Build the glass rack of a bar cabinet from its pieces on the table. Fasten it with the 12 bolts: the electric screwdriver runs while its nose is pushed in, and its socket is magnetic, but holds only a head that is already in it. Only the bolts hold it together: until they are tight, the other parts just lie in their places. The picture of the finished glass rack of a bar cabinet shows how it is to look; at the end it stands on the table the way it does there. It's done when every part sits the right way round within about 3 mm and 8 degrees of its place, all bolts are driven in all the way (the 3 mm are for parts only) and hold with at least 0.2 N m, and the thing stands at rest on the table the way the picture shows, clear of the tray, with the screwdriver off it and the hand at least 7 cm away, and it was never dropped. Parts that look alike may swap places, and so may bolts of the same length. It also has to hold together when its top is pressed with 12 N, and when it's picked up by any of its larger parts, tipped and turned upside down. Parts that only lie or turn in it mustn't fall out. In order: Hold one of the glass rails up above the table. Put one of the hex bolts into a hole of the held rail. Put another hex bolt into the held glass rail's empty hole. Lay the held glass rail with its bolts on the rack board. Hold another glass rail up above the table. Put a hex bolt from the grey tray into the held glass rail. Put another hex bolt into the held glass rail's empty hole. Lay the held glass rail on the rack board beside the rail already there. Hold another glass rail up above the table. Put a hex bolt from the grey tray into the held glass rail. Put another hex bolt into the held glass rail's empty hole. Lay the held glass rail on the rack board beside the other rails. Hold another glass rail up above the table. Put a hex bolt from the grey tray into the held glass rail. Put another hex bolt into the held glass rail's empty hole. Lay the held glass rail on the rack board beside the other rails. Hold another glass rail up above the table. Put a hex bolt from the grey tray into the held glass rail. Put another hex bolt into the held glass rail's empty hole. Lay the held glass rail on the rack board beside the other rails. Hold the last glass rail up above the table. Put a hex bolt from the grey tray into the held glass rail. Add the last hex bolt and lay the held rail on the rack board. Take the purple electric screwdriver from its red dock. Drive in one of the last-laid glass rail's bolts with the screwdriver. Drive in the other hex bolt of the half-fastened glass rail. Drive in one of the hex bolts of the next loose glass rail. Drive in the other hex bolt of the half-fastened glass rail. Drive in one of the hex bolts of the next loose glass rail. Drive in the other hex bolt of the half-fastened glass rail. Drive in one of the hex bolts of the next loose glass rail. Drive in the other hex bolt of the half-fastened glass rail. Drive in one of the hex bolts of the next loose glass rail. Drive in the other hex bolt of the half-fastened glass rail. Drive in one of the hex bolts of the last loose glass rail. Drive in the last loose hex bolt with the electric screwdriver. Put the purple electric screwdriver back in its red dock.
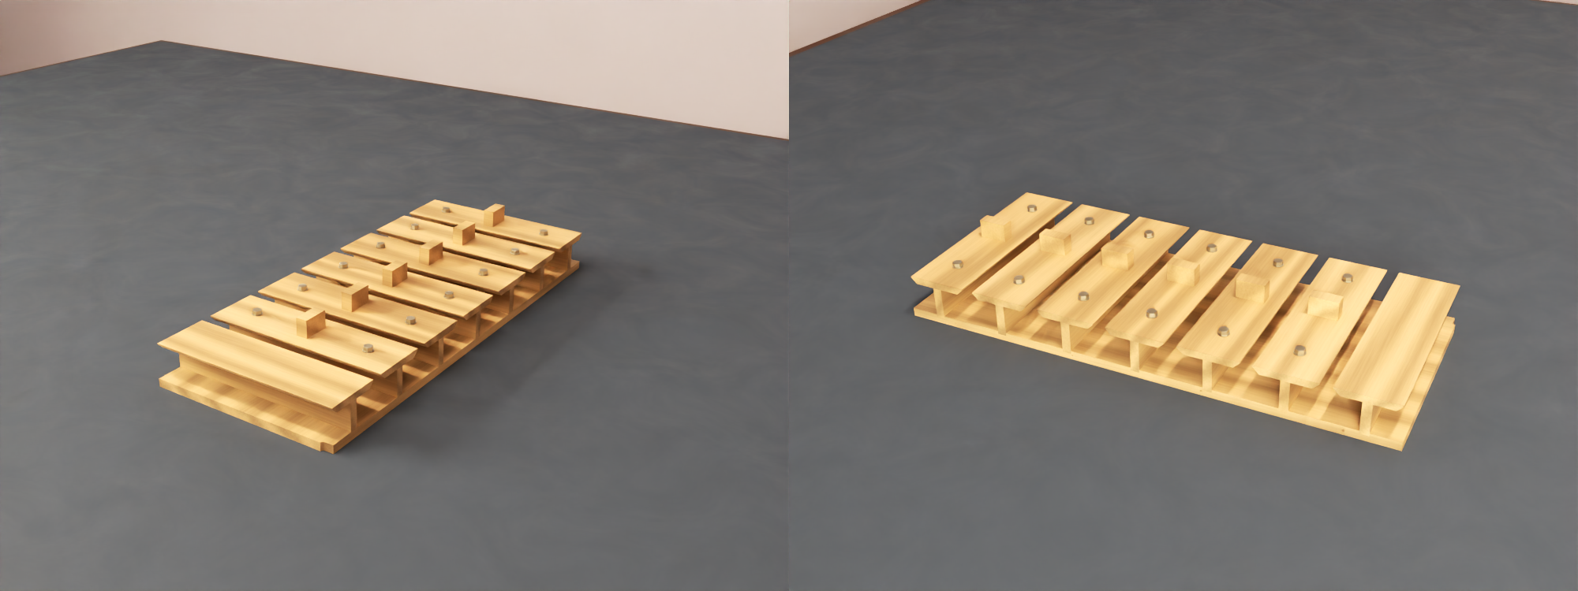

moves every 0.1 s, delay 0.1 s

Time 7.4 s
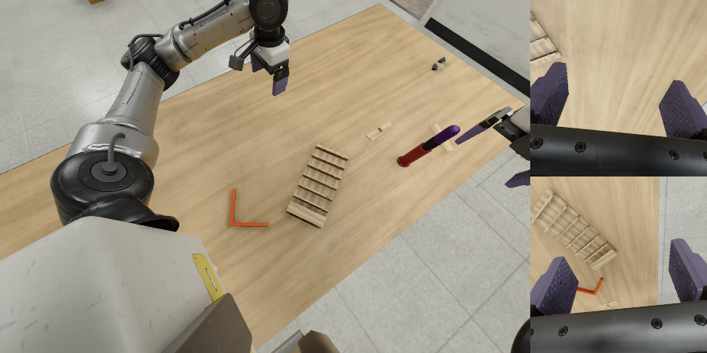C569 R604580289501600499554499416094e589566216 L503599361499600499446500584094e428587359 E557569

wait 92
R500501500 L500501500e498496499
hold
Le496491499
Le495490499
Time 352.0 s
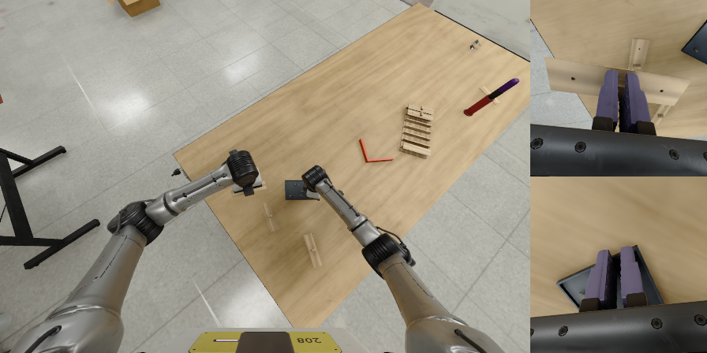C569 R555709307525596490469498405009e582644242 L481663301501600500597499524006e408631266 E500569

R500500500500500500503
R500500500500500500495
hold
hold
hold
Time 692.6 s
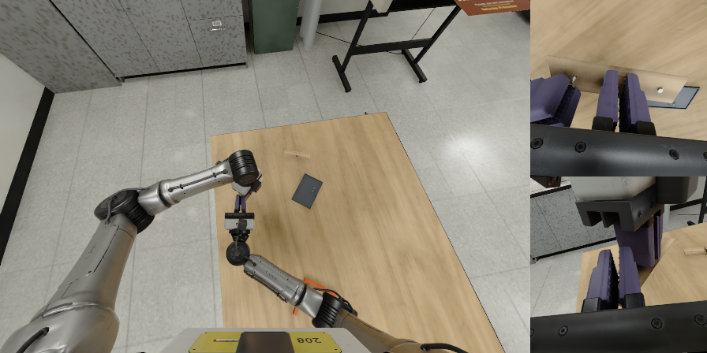C568 R477655299500494600600501500006e547656211 L483661308500600500557500582006e408620277 E500569

R500502500
R500502500
hold
hold
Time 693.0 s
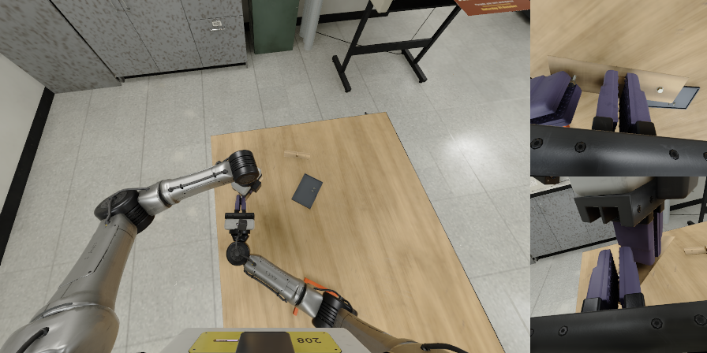C568 R477656299500494600600501500006e547656212 L483661308500600500557500582006e408620277 E500569

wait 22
R500501500
R500503499500500500514
R500502499500500500505
hold
R500500500
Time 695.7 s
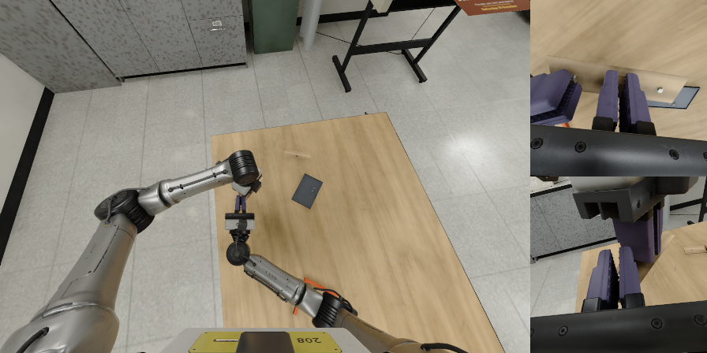C568 R477657299500494600600501500006e547656212 L483661308500600500557500582006e408620277 E500569

hold
hold
hold
hold
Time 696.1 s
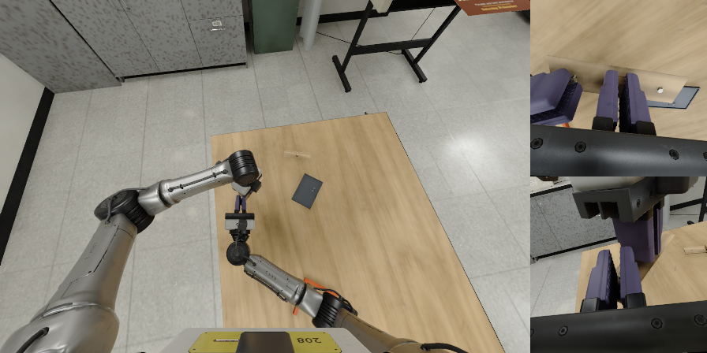C568 R477657299500494600600501500011e547656212 L483661308500600500557500582006e408620277 E500569

hold
R500500497
R500500493
R500500487
R501500482
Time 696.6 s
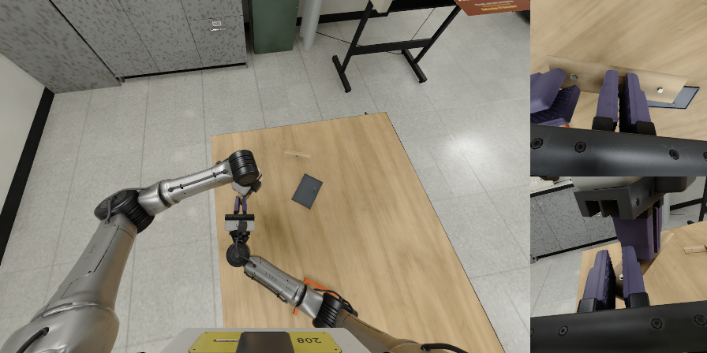C568 R477657297500494600600501500011e548656210 L483661308500600500557500582006e408620277 E500569

R505500479497498502500
R512500479493495504503
R523503484488492507500
R532504490484490509500
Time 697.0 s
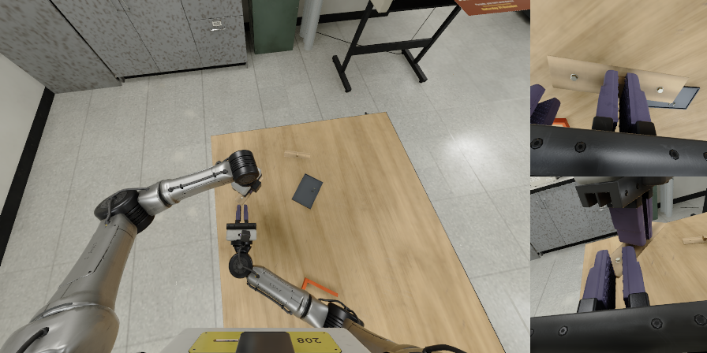C568 R481657289495501600600505505011e556656201 L483661308500600500557500582006e408620277 E500569

R541504496481488511500
R545504500479487513496
R548505502478487512500e569489512
R548507502477488511500
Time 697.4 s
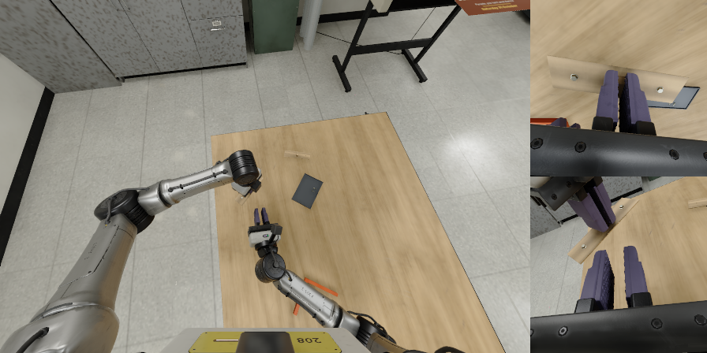C568 R498659288476527593595525518014e580653199 L483661308500600500557500582006e408620277 E500569

R548506503477489508506
R548505502476491506500e573468536
R549504499476492502500
R550505498476494499500
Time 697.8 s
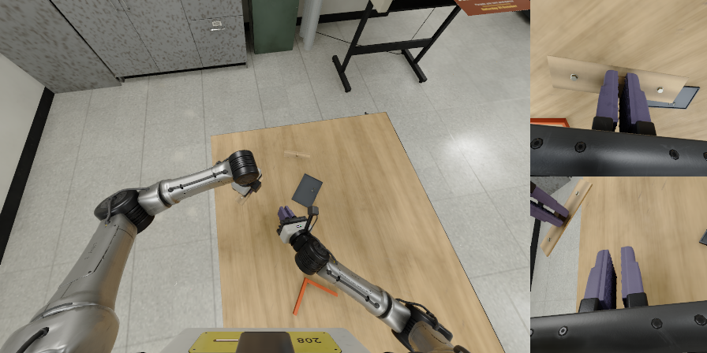C568 R518661289459552575589541520010e610640213 L483661308500600500557500582006e407620277 E500569

R551504498476496495500
R551503499475497492500
R552503500475498488500
R552505500475499485500
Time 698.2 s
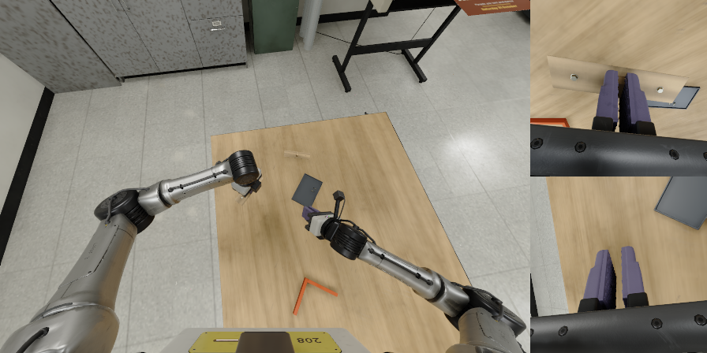C568 R540662288460577550591539512010e630621224 L483662308500600500557500582006e407620277 E500569

R552506498475500482500
R553506497475500480500
R550505497478500481500
R543504499481500483500
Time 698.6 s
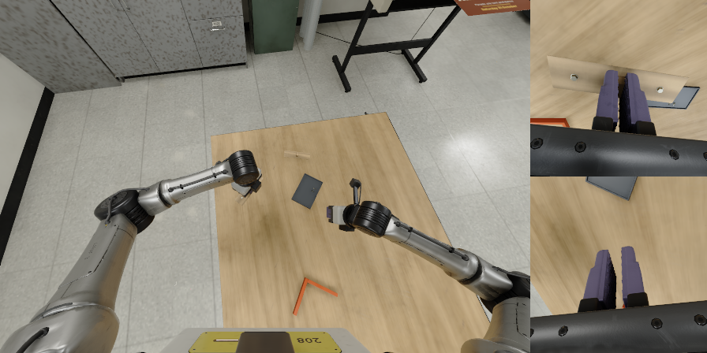C568 R562664287483597519599517503010e636609232 L483662308500600500557500582006e408620277 E500569

R531503499486500486500
R520503500490500490500
R510502500
R503501501498500498500
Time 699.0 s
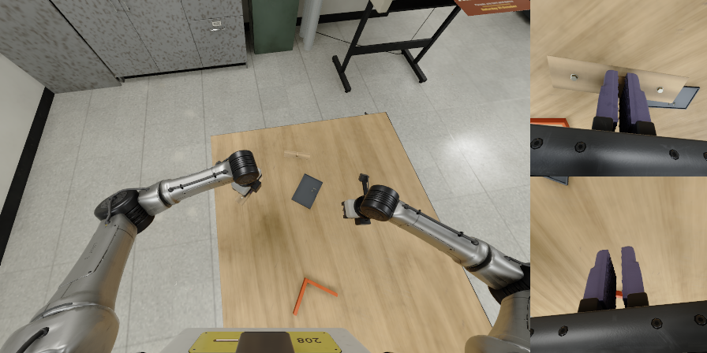C568 R573665287500600501600500502010e636608235 L483662308500600500557500582006e408620277 E500569

hold
hold
hold
hold
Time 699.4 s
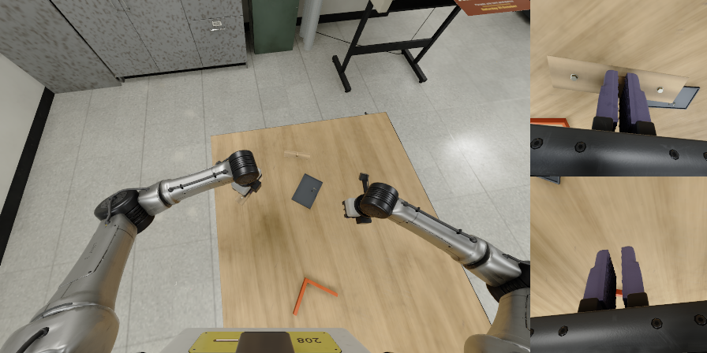C568 R574665287501600500600499502010e636608236 L483662308500600500557500582006e408620277 E500569

B499499500
B494499499
B486498497
B477496495
B469495494
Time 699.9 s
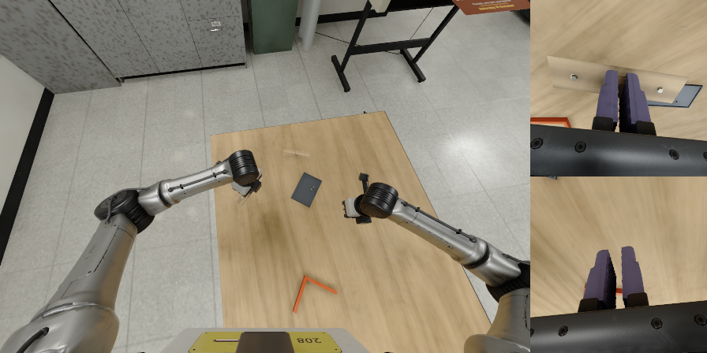C568 R578668280501600500600499500010e640611226 L488665302500600500558500581006e412623272 E500568

B462494493
B455492491
B449490490
B444489489
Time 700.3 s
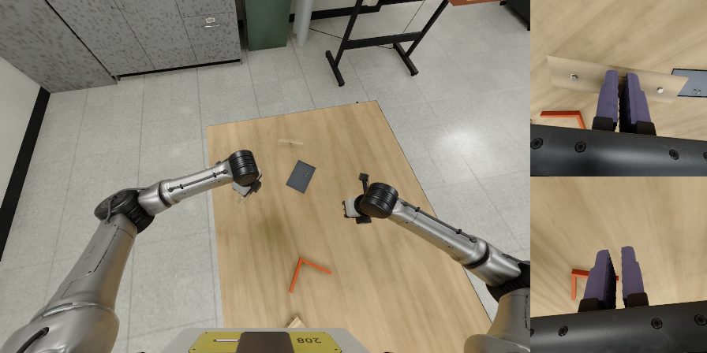C568 R580669278501600500600499501010e642612226 L490665300500600500558500582006e414624269 E500569

B439488488
B435487487
B432486487
B430484487
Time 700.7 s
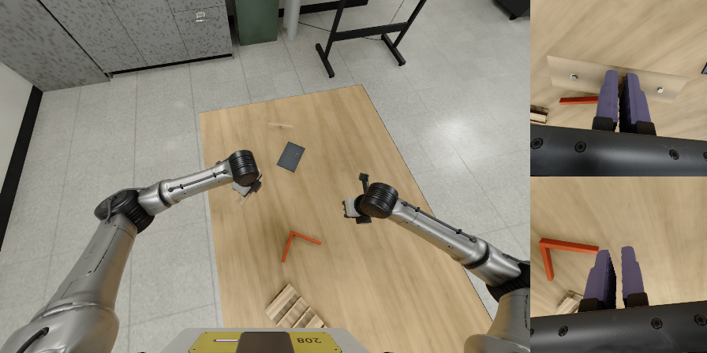C568 R579668273501600500600499499010e640611220 L490665297500600500559500581006e413623268 E500569

B429483486
B429483486
B430482486
B432481486
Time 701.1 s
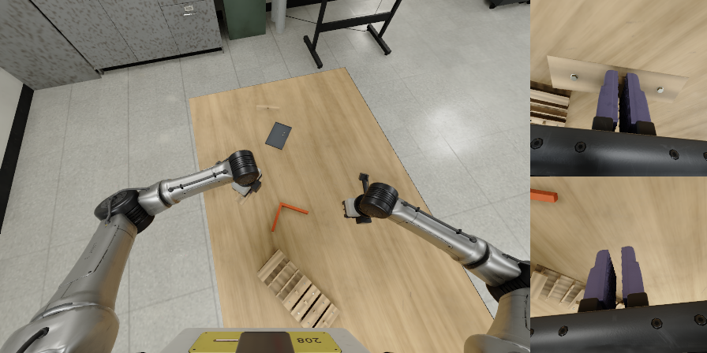C568 R578667277501600500600499500010e640609224 L488663298500600500558500582006e412622268 E500569

B434481486
B437482487
B442483489
B447483490
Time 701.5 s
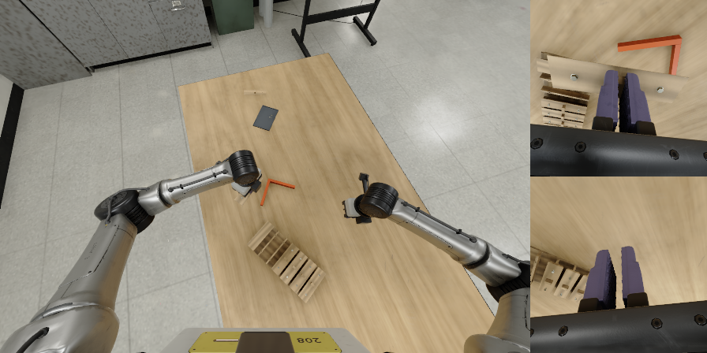C570 R578670273501600500600499499010e640613220 L489667295500600500559500581006e412625267 E500569

B453485490
B459487491
B465488493
B472490495
